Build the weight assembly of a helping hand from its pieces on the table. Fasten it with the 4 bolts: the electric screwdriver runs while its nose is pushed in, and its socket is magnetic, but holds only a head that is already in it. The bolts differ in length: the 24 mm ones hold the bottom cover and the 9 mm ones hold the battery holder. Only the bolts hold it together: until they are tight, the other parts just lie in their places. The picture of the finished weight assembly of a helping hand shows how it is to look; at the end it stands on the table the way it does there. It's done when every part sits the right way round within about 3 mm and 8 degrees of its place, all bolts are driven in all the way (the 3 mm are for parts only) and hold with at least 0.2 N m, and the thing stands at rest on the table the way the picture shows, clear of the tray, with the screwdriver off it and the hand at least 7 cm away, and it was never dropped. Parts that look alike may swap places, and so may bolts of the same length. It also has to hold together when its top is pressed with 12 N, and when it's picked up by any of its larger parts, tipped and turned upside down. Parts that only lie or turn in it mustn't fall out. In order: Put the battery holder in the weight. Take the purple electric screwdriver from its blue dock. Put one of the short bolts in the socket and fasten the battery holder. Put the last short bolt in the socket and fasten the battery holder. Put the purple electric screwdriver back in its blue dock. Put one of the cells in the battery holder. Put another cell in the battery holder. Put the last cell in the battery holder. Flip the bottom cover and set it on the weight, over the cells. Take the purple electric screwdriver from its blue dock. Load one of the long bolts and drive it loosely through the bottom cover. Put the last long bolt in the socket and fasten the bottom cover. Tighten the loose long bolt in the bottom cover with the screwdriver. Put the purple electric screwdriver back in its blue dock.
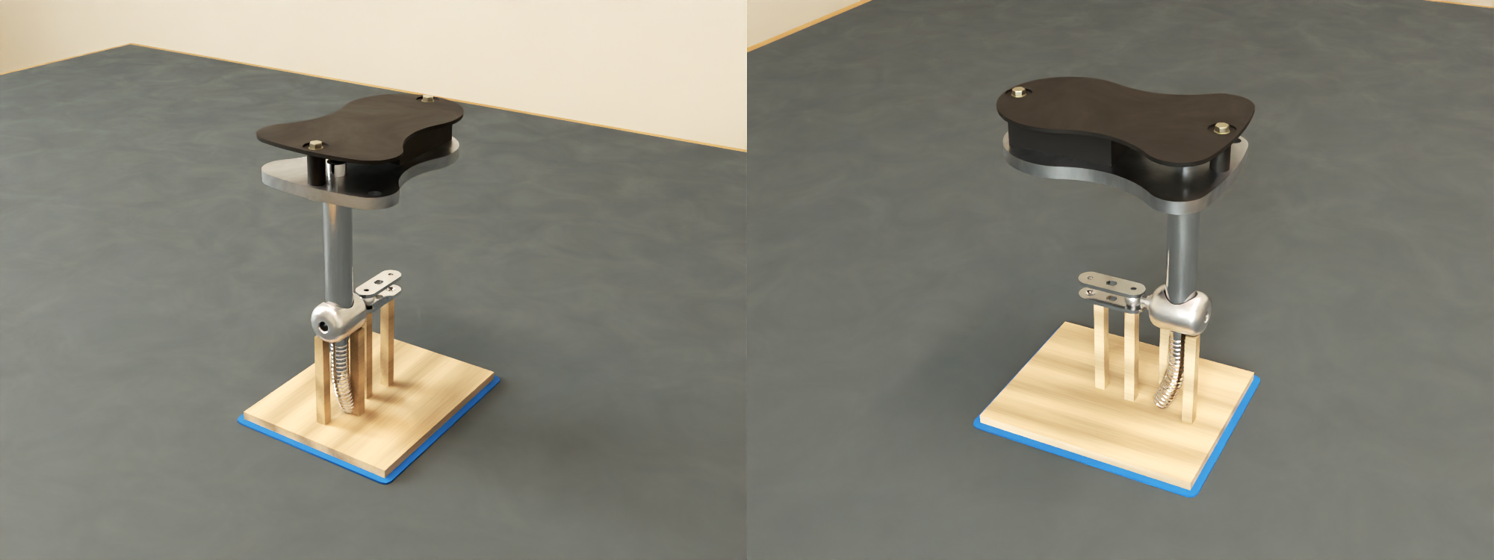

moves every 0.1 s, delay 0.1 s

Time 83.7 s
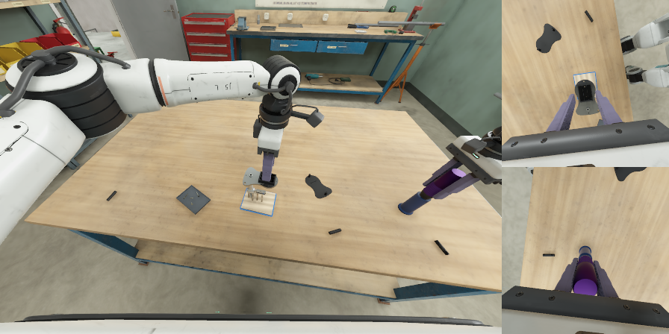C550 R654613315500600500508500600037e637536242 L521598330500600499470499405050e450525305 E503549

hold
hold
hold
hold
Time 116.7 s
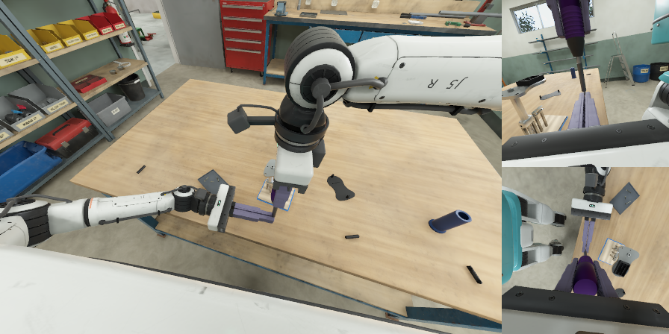C552 R519585296500600500519500598037e593517282 L520619296597513481481501402002e393578277 E510551

R501505499
R501506499
R501505500
hold
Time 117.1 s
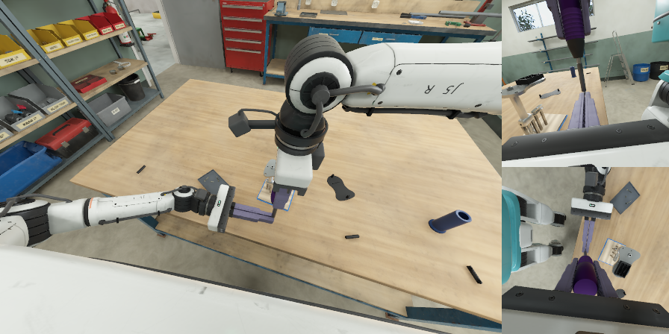C552 R520587296499600500520500598037e594518282 L520620296597514481481501402002e393578277 E510551

R500503500 L501496500499500499500
hold
hold
R500503499
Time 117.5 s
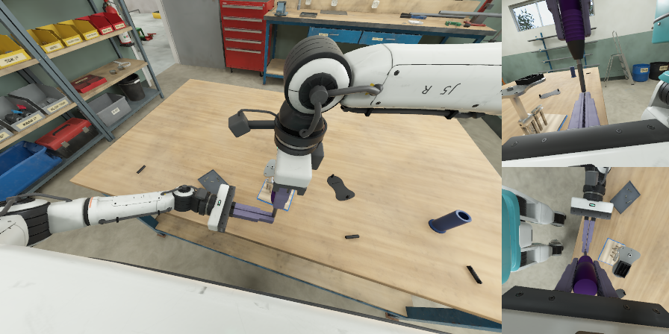C552 R520587296500600500519500598037e593518282 L520620296597514481481500402002e393578278 E510551

hold
R500502499 L500498499
R500501499
R500500500500500500500
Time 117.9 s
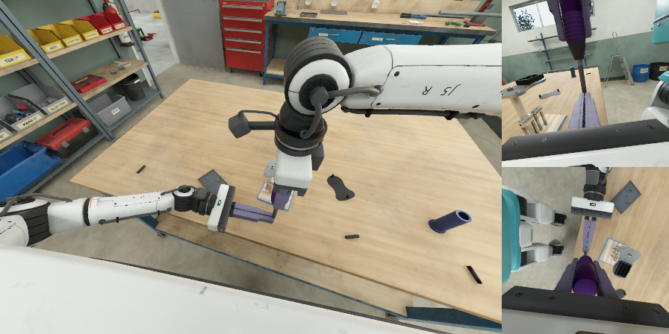C552 R520587296500600500519500598037e594518282 L520620295597514481481500402002e393578277 E510551

R500499500 L500498500
R500499500
hold
hold
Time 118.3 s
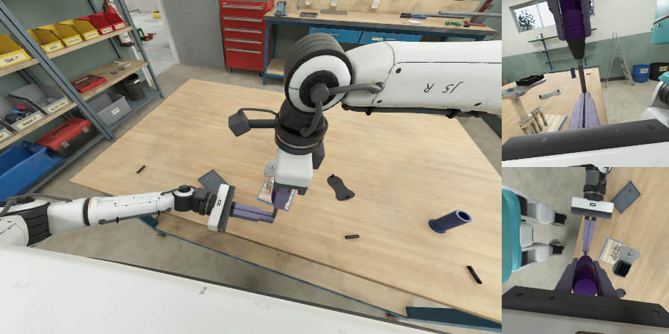C552 R520586296500600500519500598037e594518282 L520619296597513481481500402001e393578277 E510551

hold
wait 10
L500499500500500499514
L500499500500500499509
hold
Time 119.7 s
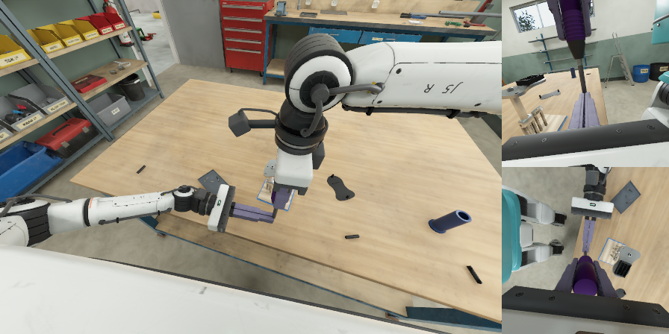C552 R520586296500600500519500598037e594518282 L520619296597513481481500402001e393578277 E510551

hold
hold
hold
L500501500500500500497
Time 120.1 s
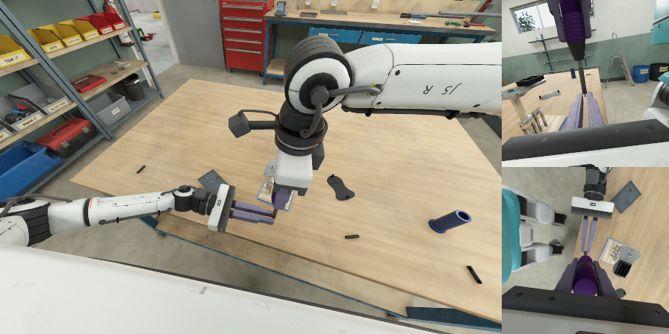C552 R520587296500600500519500598037e594518282 L520619295597513481481500402011e393578277 E510551

hold
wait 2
L500501500500500500495
R499496500
R499493500e500493498
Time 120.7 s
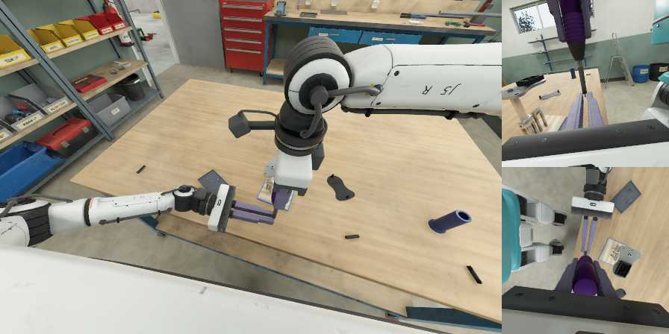C552 R520587296500600500519500598037e594518282 L520619295597513481481500402010e393578277 E510551

R499488500 L499501500e499497502
R499484500 L499502500500500501514
R500485500 L500502500500500501508
R500491500
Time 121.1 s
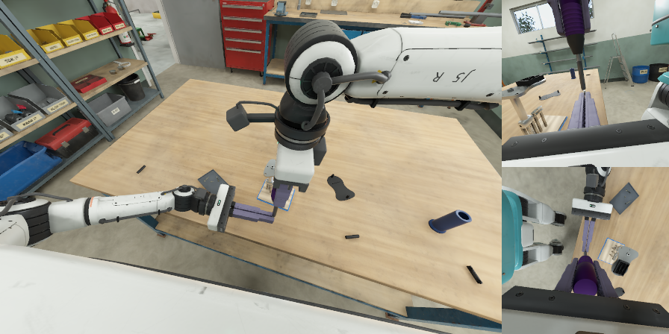C552 R520583296500600500519500598037e593515282 L520619296597512480480500402002e393578278 E510551

hold
R500498500
hold
hold
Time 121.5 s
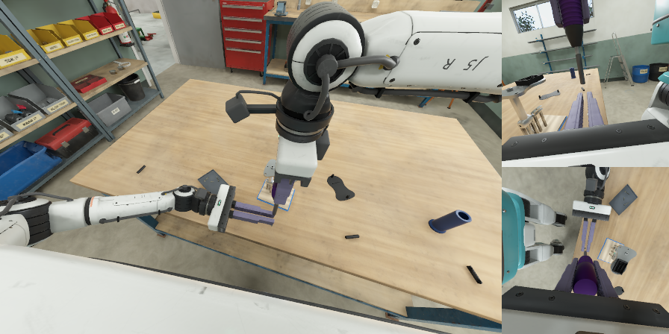C552 R520581296500600500519500598037e593514281 L520619295597513481480500402010e393577278 E510551

hold
hold
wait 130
R503498499 L500500500502500501500
R508498499 L500501500504500502500
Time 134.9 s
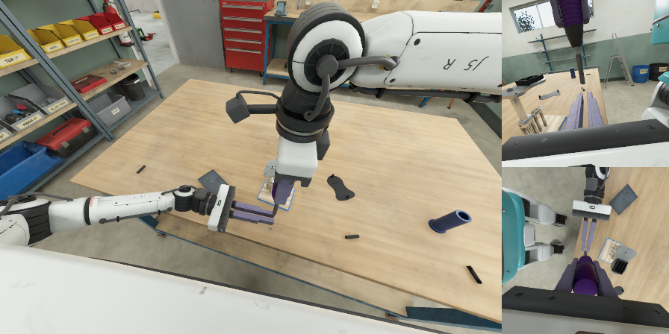C552 R520581296500600500519500598037e593514281 L520619295597513481480500402010e393577278 E510551

R516497497 L501503501508502505500
R526496495 L502506501514503508500
R536495494 L503508501519505512500
R543494492 L504510501522507515500
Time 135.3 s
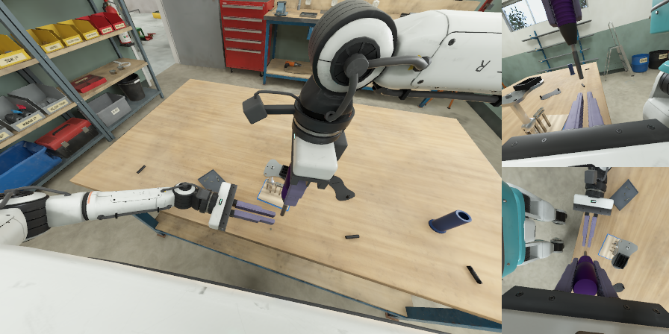C552 R527580294500600500519500598037e600514278 L520621296596522481478511403010e393574281 E510551

R548493491 L504511503525509516500
R549493491 L503512503526512517500
R545493492 L502511503525514518500e529448542
R539494493 L501510504524515518500
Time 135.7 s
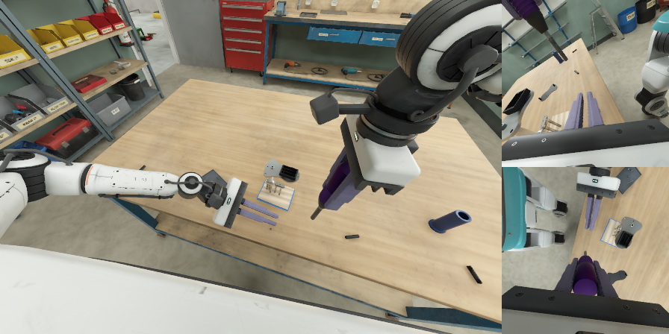C552 R547577291499600500519500598037e617517264 L522626297584550482459538417010e398558295 E510551

R529495494e518502475 L500511504523517518500e544448533
R519496496 L499511505522518519500e541465521
R510497498e505500492 L499511505520519519500
L499510506519521519500e545476514
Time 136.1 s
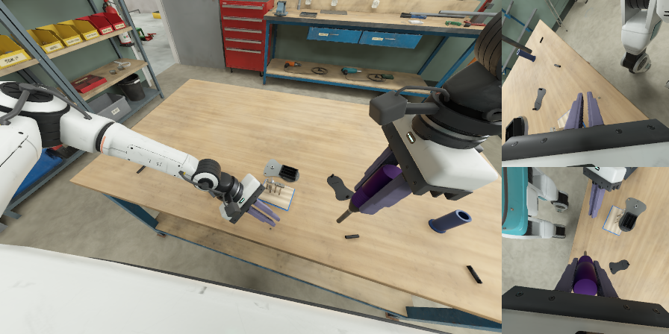C552 R560577288500600500519500598037e626519253 L522631298563576485430548447010e415539309 E510551

L499510504517522520500
L500507505515523519500
L499509503512524519500
L499507504510524520500
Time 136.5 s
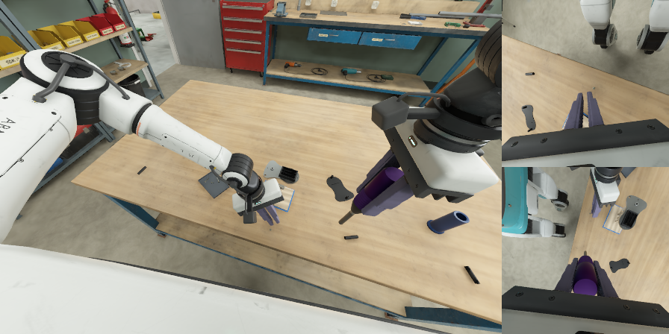C552 R561577288500600500519500598037e626519252 L522636300535593492407533487010e436531313 E510551

L499505503509522518500
L500504502507518515500
L499503502504513511500
L500502501502509507500
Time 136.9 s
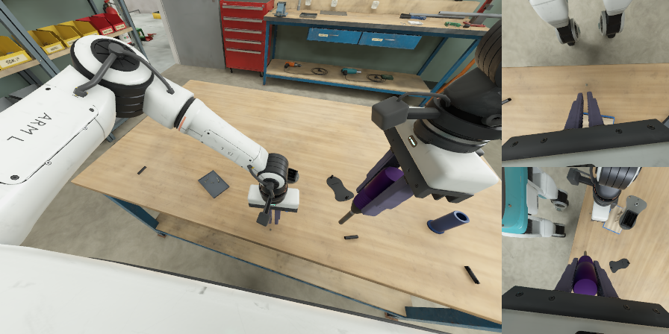C552 R561577288500600500519500598037e626519252 L522639302507600498403507522010e456528312 E510551

L500501501501505504500
R500499500
hold
L500500500500500500500
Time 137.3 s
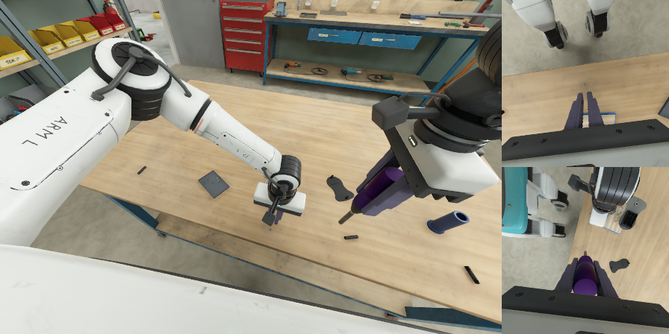C552 R561577288500600500519500598037e626519252 L522639302499600500405499530010e461528311 E510551

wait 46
L499500498500500500506
L498500495
L496501491500500500505
L495501485
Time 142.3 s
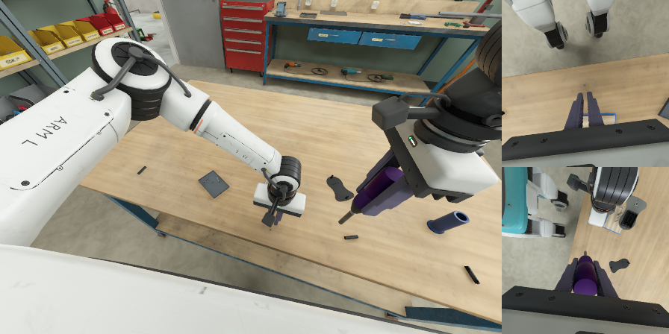C552 R561577288500600500519500598037e627519252 L522639301499600500405499530013e461528311 E510551

L495501483
L495502486
L496503490
L498505495
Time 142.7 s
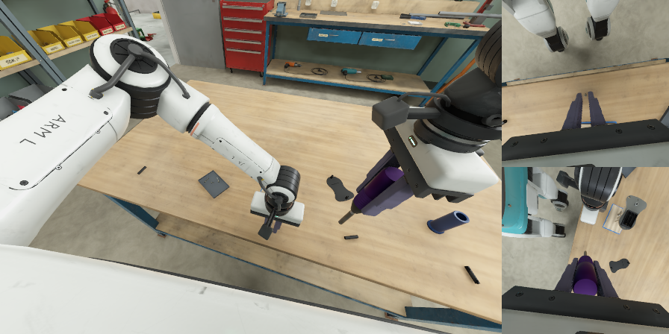C552 R561577288500600500519500598037e627520252 L519640295499600500405499530015e461527311 E510551

L500507498
L500508500
L500506501
L500504500
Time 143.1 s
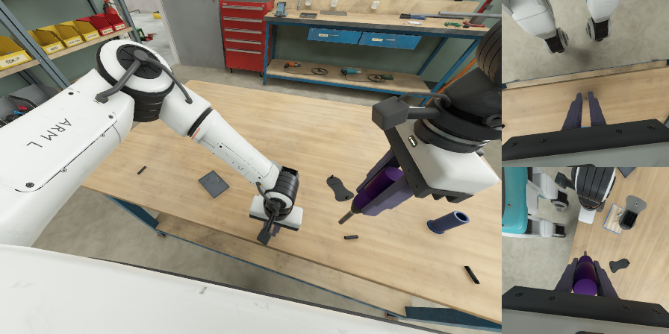C552 R561577288500600500519500598037e627519252 L519643294499600500405499530015e462529311 E510551

hold
L500501500
L500500500500500500496
hold
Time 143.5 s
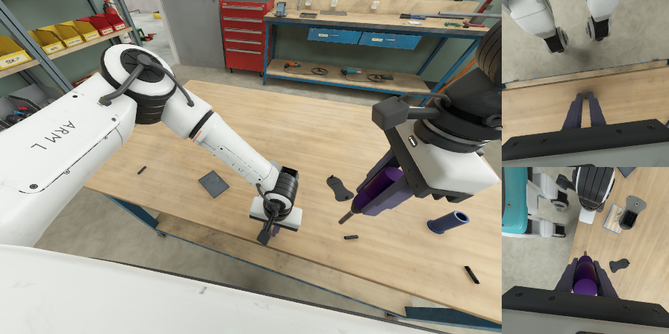C552 R561577288500600500519500598037e627520252 L519644294499600500405499530015e462530311 E510551

hold
L500500500
L500500500501500500497
hold
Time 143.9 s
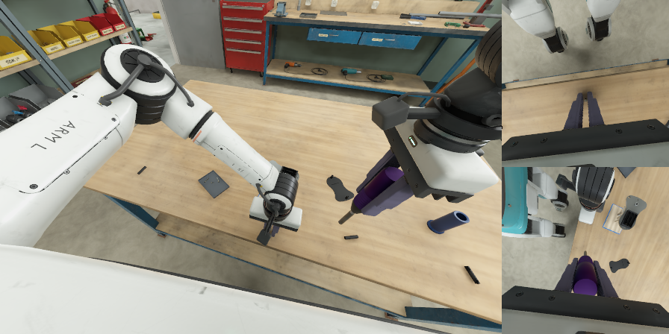C552 R561577288500600500519500598037e627520252 L519644294499600500405499530007e462530311 E510551

L500500500500500500497
hold
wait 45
L500499500
L500497500
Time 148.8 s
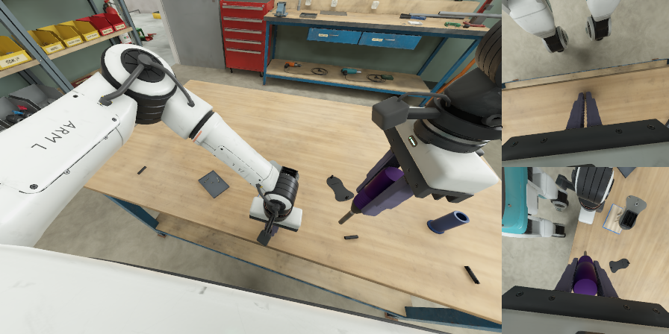C552 R561577288500600500519500598037e627520252 L519644294499600500405499530006e462530311 E510551

L498493501
L495489503
L489484508
L484479513
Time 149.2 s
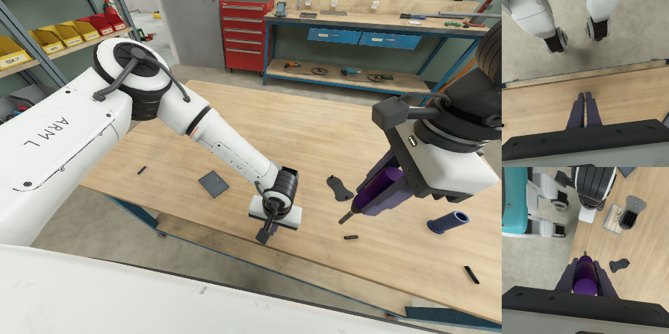C552 R561577288500600500519500598037e627520252 L518641294499600500405499530006e460527311 E510551

L478478518498497498500
L473479522497493496500
L471482524495488494500e448489499
L470486524493483492500
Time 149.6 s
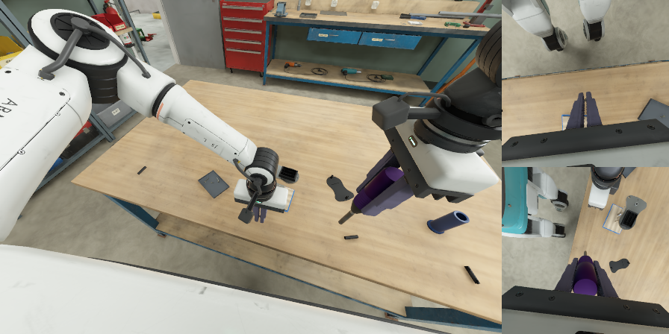C552 R561577288500600500519500598037e627520252 L509632302502600498403503525006e445521312 E510551

L470492524490478490500
L470496524487474489500
L471500524484473489500
L472504524483473489500
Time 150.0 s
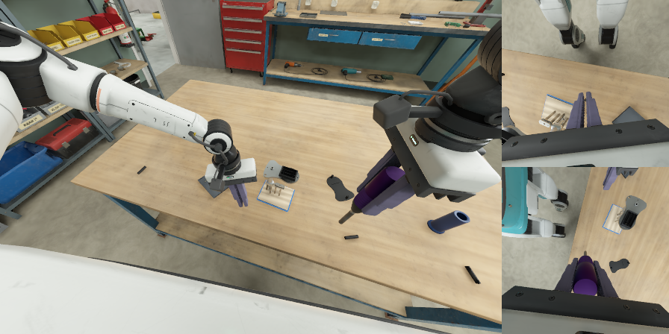C552 R561577288500600500519500598037e627519252 L496627313520597487402519492006e418523309 E510551

L472507524482473490500
L472508523480474491500
L472510522478476492500
L473512522478477492500
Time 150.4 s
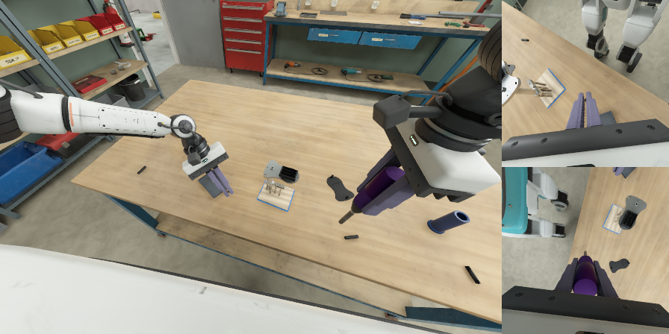C552 R561577288500600500519500598037e627519252 L483630324542586473418523447006e401535302 E510551

L475512521479479493500
L478512518480482495500e509523502
L484512514484487496500
L489513510489491497500
